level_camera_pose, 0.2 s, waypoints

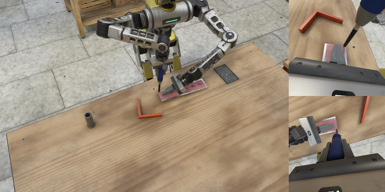R 93 930 854, 0 100 0, -94 0 -35, 32. L 125 1078 835, -81 54 -23, -27 0 96, 0. Base. Camera 1876, 0 80 60, 100 0 0
R523733463500600500406500465032 L531770459419554477473500596000 B500500500

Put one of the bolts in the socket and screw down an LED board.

R523733463500600500406500465000 L531770459419555478473500596000
